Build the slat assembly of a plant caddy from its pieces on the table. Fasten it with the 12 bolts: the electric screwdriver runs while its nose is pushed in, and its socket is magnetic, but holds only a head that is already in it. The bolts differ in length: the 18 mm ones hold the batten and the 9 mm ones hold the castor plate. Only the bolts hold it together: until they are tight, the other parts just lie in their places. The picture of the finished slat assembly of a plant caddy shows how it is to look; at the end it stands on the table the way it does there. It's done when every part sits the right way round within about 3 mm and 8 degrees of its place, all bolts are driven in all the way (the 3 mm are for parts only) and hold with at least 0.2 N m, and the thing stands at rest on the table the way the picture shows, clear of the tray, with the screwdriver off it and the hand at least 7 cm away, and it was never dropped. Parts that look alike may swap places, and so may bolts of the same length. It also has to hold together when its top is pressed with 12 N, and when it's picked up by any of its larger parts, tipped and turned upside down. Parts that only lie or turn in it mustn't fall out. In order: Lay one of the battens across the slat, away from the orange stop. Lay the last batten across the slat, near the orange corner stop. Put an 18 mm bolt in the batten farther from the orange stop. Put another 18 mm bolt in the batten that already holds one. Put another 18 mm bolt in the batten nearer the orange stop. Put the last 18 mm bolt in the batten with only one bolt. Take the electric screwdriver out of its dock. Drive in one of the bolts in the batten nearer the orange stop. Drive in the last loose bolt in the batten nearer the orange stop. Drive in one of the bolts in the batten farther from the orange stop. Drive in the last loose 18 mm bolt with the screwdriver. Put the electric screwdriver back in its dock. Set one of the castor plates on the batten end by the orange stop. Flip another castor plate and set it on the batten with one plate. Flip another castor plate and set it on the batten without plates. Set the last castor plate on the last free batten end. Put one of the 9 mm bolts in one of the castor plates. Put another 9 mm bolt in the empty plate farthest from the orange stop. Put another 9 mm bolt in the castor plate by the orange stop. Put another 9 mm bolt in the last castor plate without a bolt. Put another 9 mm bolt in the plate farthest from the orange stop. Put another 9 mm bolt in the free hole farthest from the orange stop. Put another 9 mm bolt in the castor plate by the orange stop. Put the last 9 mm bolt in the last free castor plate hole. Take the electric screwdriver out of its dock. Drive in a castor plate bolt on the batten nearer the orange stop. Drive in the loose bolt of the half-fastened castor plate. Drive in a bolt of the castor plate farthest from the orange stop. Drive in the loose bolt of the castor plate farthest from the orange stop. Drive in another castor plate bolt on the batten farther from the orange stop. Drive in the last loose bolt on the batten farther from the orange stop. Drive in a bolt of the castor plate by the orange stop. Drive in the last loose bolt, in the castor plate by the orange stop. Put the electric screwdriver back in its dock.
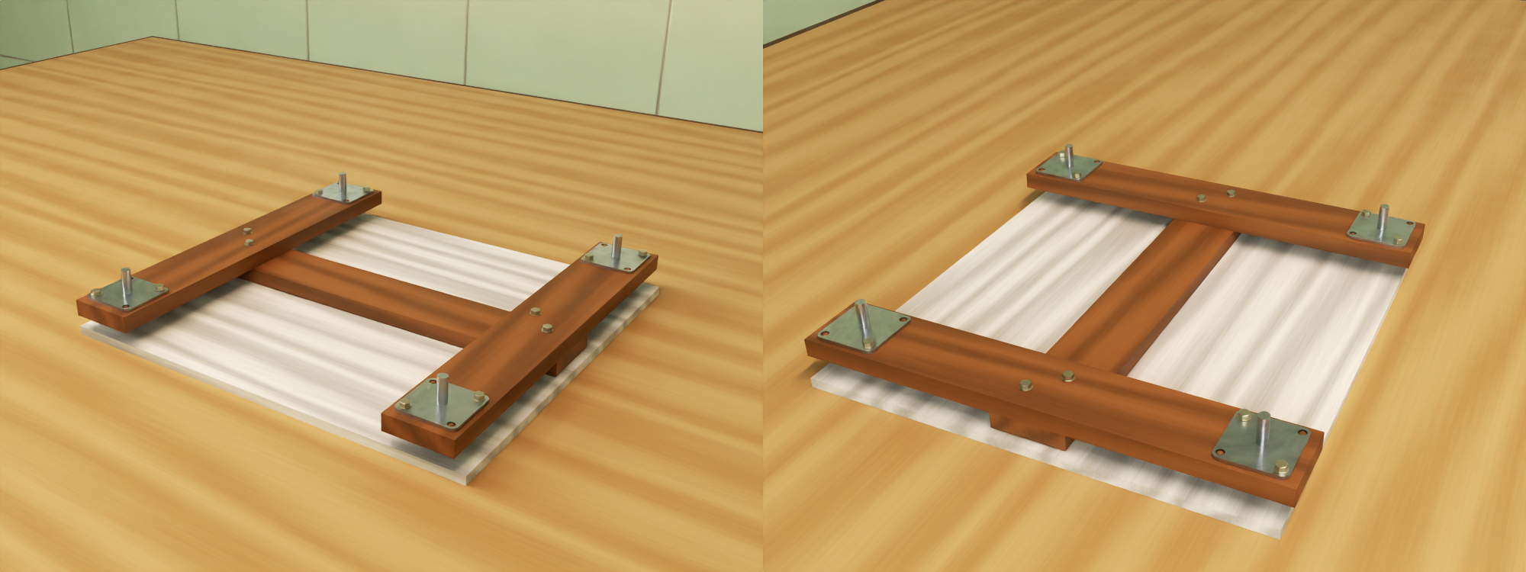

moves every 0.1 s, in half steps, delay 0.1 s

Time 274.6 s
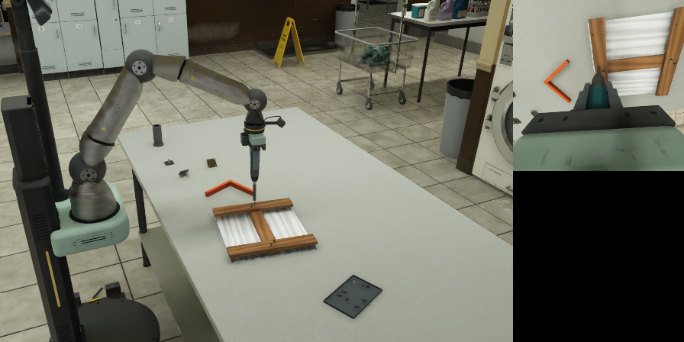C527 R499685620500600501525501403028e413598620

R500516500
R500514500
hold
R500510500500500500500
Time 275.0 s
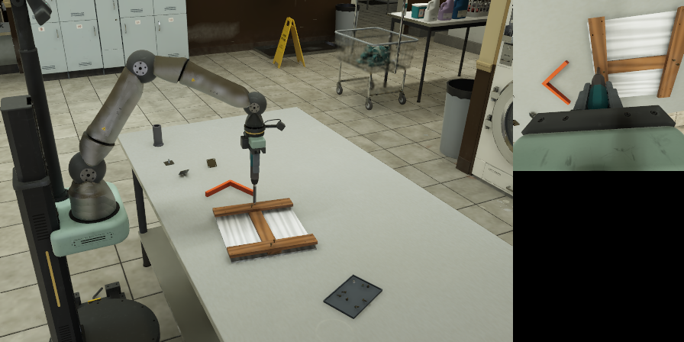C527 R499687620500600501525501403028e414599620

hold
hold
R500510500
hold
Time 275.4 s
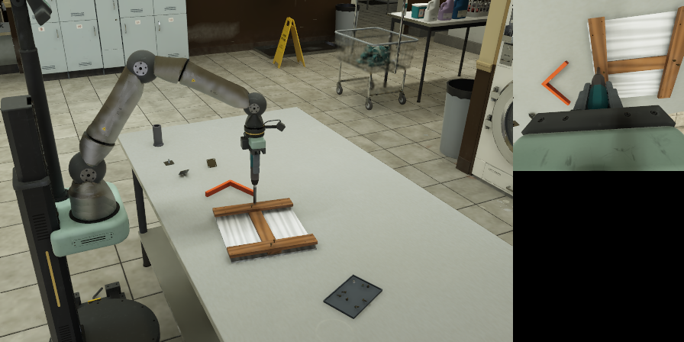C527 R499687620500600501525501403028e414599620

R500510500
hold
hold
R500510500
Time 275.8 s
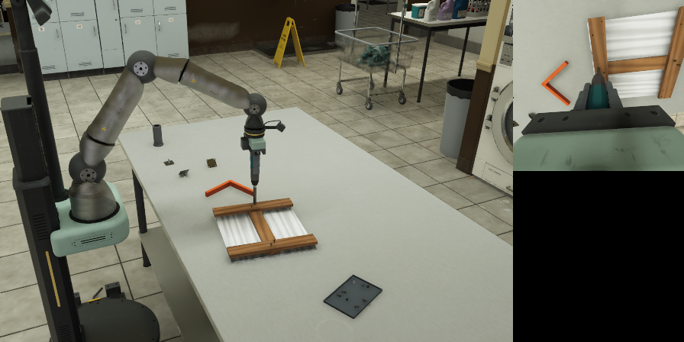C527 R499688620500600501525501403028e414599620

hold
R500510500
hold
R500510500
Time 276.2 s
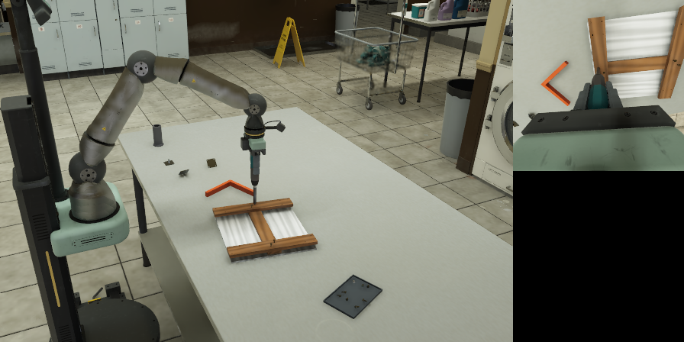C527 R499688620500600501525501403028e414599620

hold
R500512500
hold
hold
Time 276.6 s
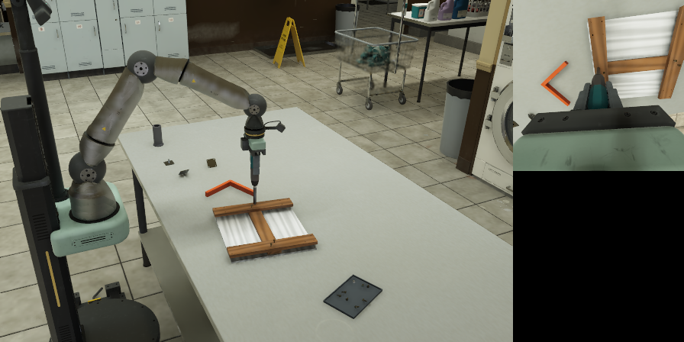C527 R499688620500600501525501403028e414599620

hold
hold
hold
R500510500
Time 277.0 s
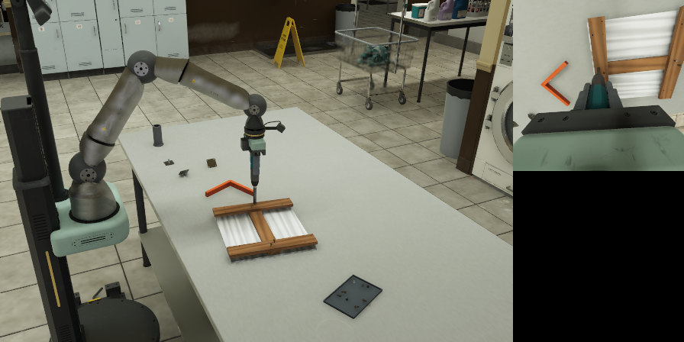C527 R499688620500600501525501403028e414599620

hold
R500512500
hold
hold
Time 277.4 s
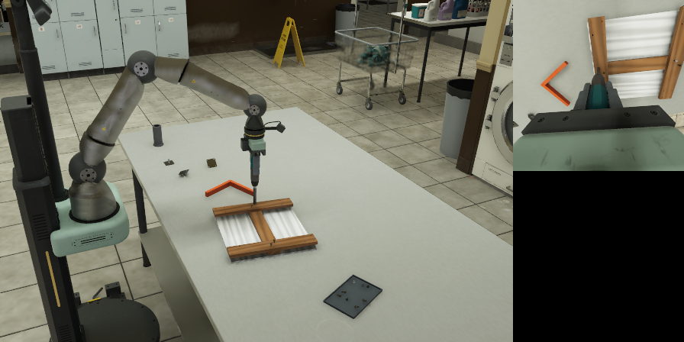C527 R499689620500600501525501403028e414599620

hold
hold
hold
hold
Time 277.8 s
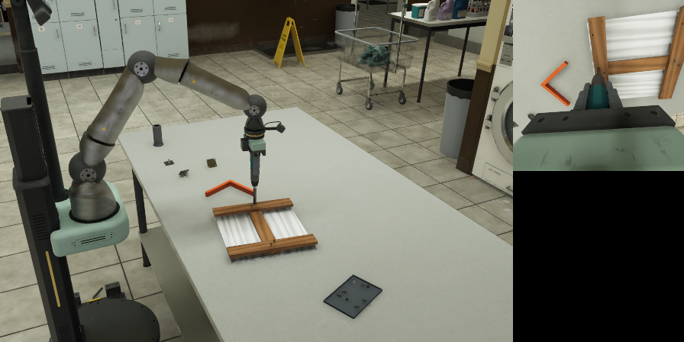C527 R499689620500600501525501403028e414599620

hold
R500512500
hold
hold
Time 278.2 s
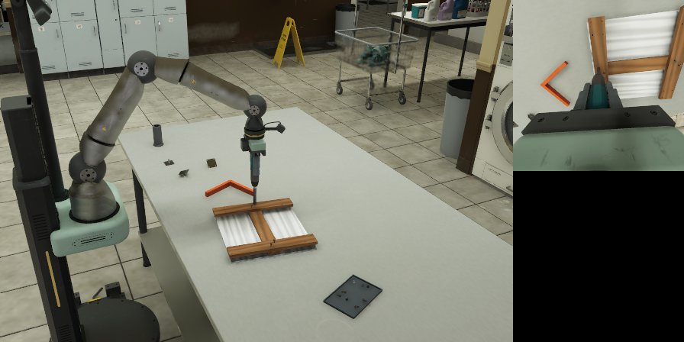C527 R499689620500600501525501403028e414599620

hold
hold
hold
hold
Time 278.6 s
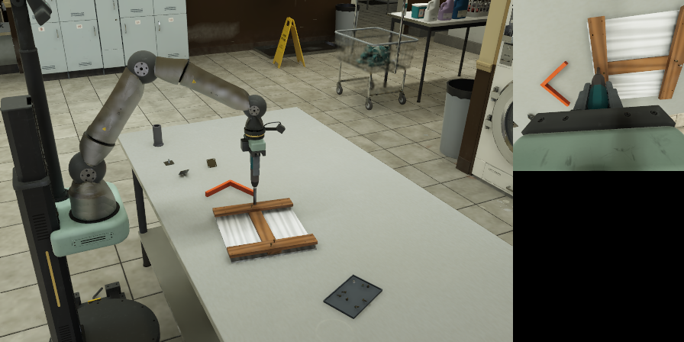C527 R499689620500600501525501403028e414599620

hold
R500512500
hold
hold
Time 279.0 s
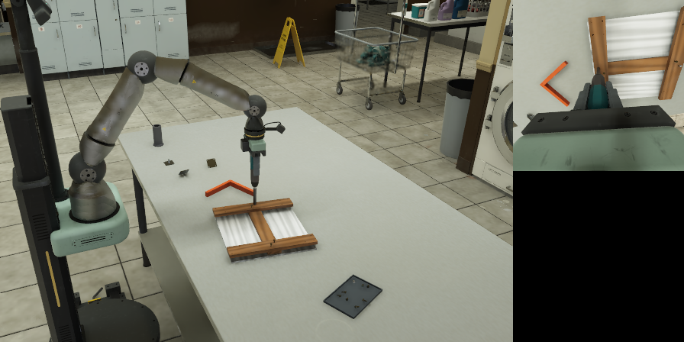C527 R499689620500600501525501403028e414599620

hold
R500510500
hold
hold
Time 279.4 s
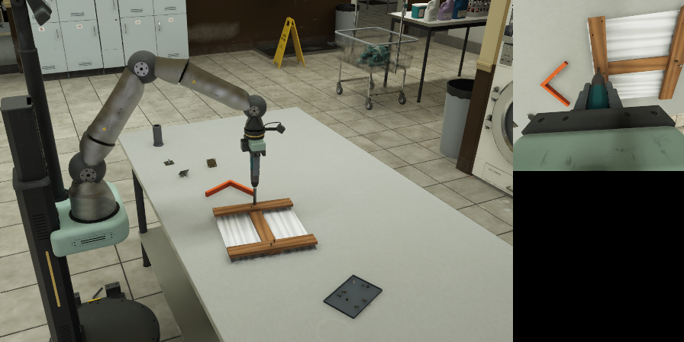C527 R499689620500600501525501403028e414599620

R500512500
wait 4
R500510500
hold
hold
R500512500
hold
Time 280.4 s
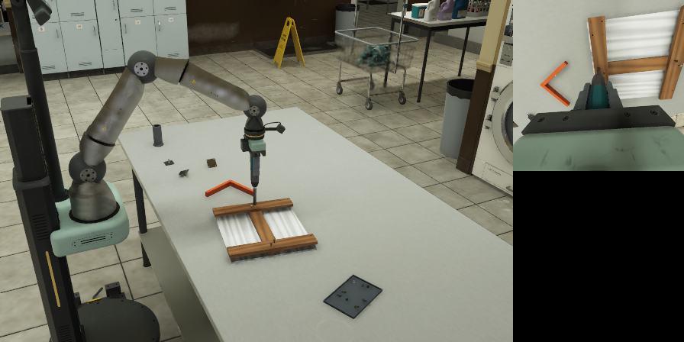C527 R499689620500600501525501403028e414599620

hold
hold
hold
hold
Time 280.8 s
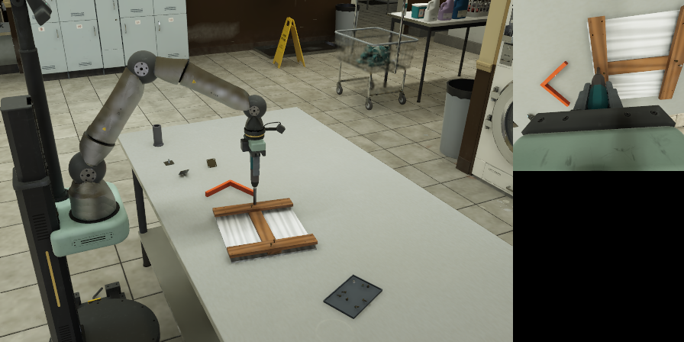C527 R499689620500600501525501403028e414599620

hold
hold
Re505498459
hold
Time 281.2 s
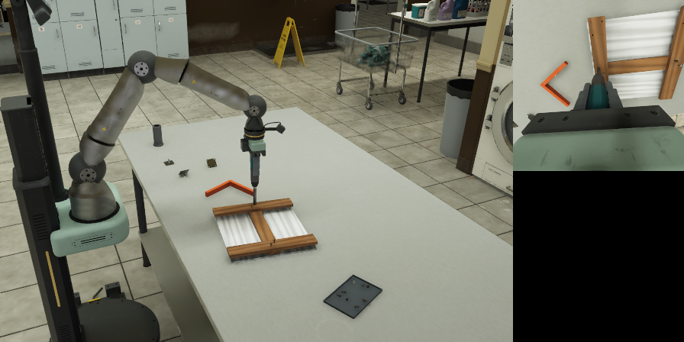C527 R499689620500600500525500403028e414599617

hold
hold
hold
hold
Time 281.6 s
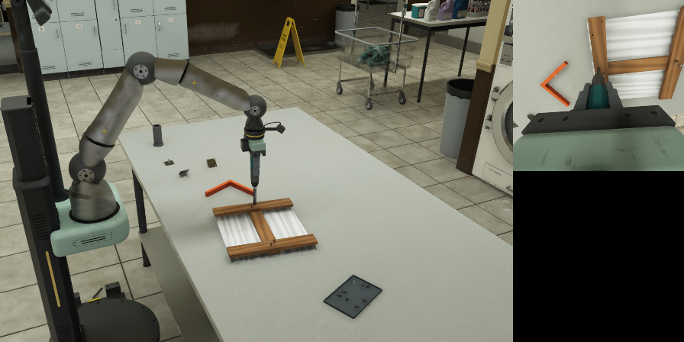C527 R499689620500600501525501403027e415599615

hold
hold
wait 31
R499508498503500501500
R500506496505500502500
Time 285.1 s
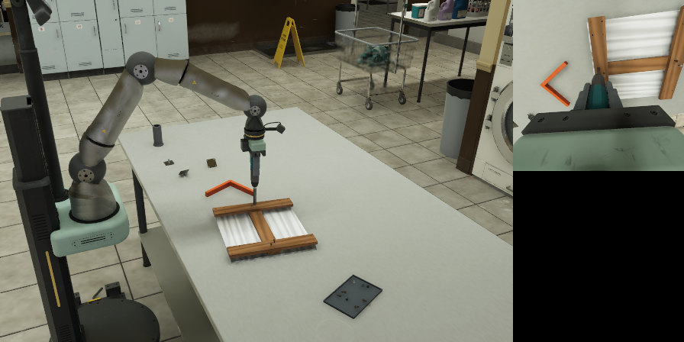C527 R499689620500600501525501403027e414599615

R502502487511500503500
R507502478519500506500
R509506470527500508500
R509510466530500509500
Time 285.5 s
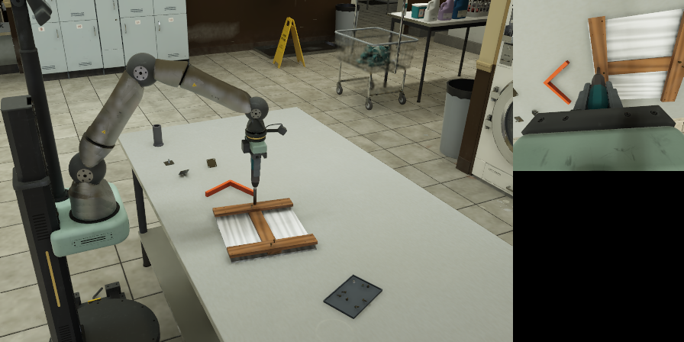C527 R500688617498599510525511404027e416599611

R509510466532500508500
R507512467529500507500
R505510475522500507500
R503508485514500504500
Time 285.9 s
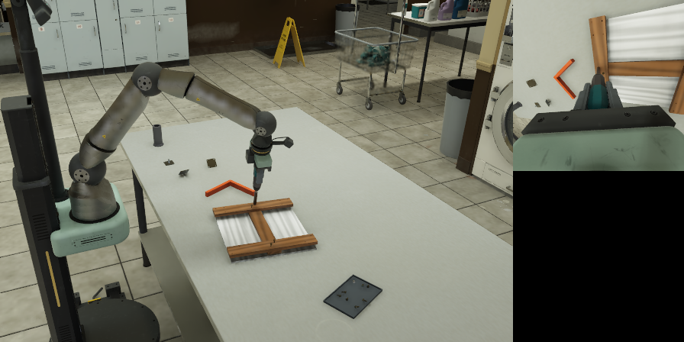C527 R502690610491594534523535409027e422604601

R502504490505500502500
R501498493
R500480496
R500458496
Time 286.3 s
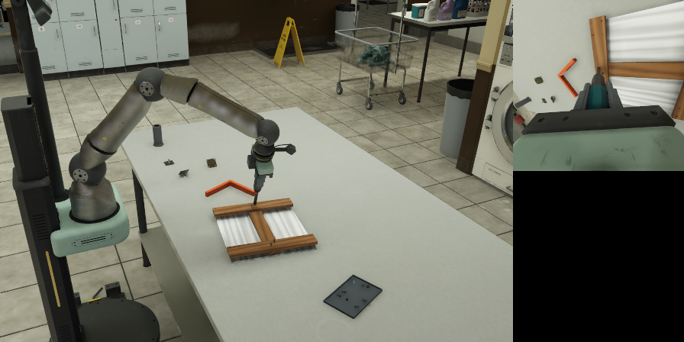C527 R503690607490591541522542412027e424606597

R498452501492500498500
R495462507482500496500
R491472518474500493500
R489482526469500494500
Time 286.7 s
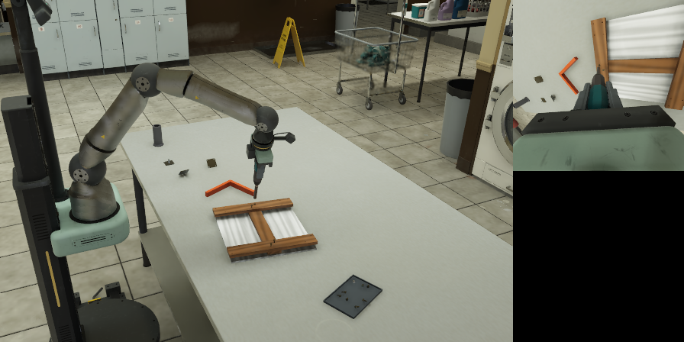C527 R502682607491594534523535409027e420602600

R488488529468500492500
R488494529468500492500
R489502522474500493500
R493510517481500494500
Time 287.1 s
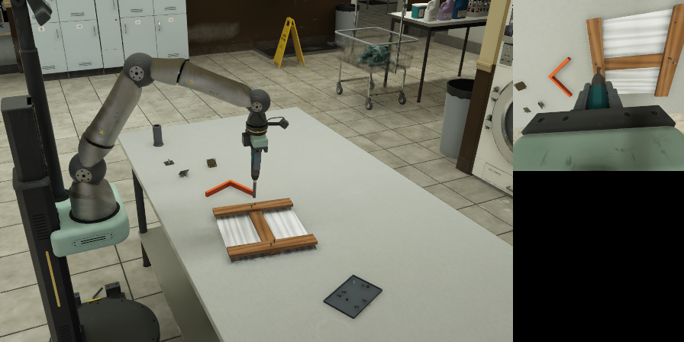C527 R499679613497599510524510404027e413597609

R496508509
R497502504497498499500
hold
hold
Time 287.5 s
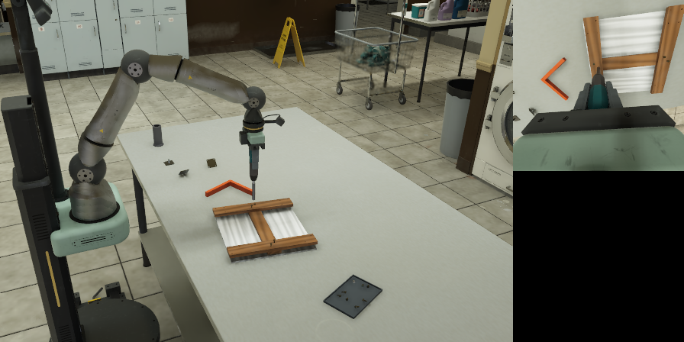C527 R498681616500600501525501403027e411596612

hold
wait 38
R496500497500502500500
R489506497
R487512498
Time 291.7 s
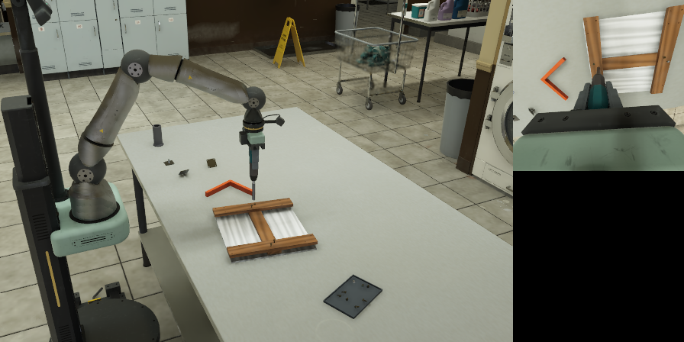C527 R498681616500600501525501403027e411596612

R493518499
R500520500
R500520500
R500516500
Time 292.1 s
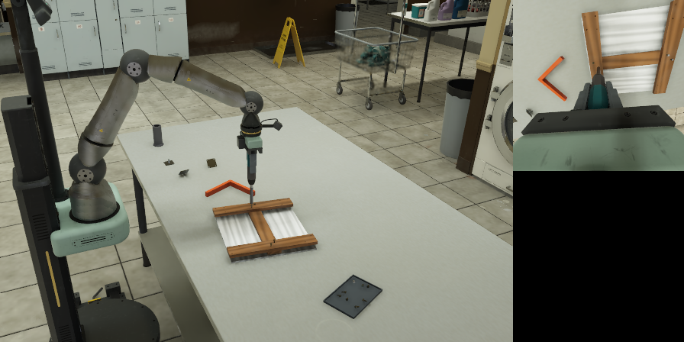C527 R497686615500600501524501403027e411596612

R500512500
R500514500
hold
R500506500
